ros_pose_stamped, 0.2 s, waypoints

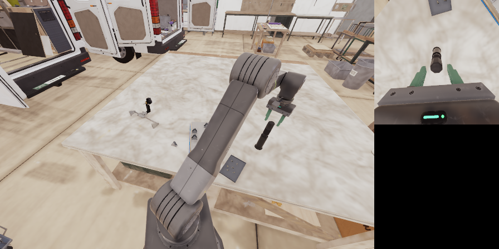R 422 -546 226, -1 0 -100, 82 58 -1, 54. Base. Camera -87 -14 735, 73 -10 -68, -13 -99 0
pose: {position: {x: 0.4220, y: -0.5460, z: 0.2258}, orientation: {x: -0.459, y: -0.888, z: 0.002, w: 0.003}}
gripper: {position: 0.0536}
base: {forward: 0.0000, left: 0.0000, turn_left: 0.000}

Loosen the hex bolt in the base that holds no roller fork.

pose: {position: {x: 0.4220, y: -0.5464, z: 0.1975}, orientation: {x: -0.459, y: -0.888, z: 0.002, w: 0.002}}
base: {forward: 0.0001, left: 0.0002, turn_left: 0.000}
